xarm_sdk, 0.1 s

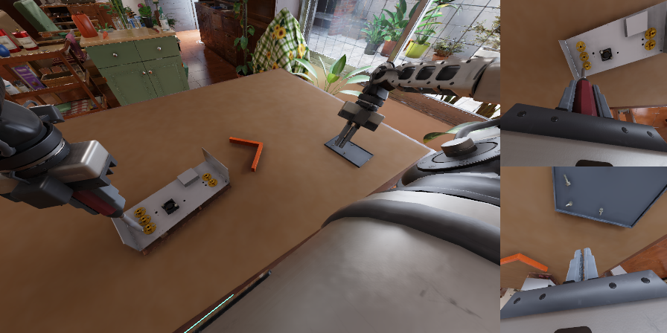R 290 -522 70, -7 48 -87, -88 -45 -18, 5. L 360 96 176, 0 0 -100, -33 -94 0, 28. Base. Head -33 50. Camera 105 -42 445, 54 -35 -77, -55 -84 0
right.set_servo_cartesian([290.1, -521.5, 70.0, -168.6, 26.9, -57.6])
right.set_gripper_position(35)
left.set_servo_cartesian([360.2, 96.3, 176.1, 179.9, -0.1, -19.5])
left.set_gripper_position(218)
base.move(0.0, 0.0, 0.0)
head.move(-33.1, 49.9)

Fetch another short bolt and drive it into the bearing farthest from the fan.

right.set_servo_cartesian([280.5, -556.3, 56.2, -178.0, 25.3, -72.2])
right.set_gripper_position(56)
left.set_servo_cartesian([360.1, 96.1, 177.0, 179.9, -0.1, -19.5])
left.set_gripper_position(1)
head.move(-33.0, 49.9)
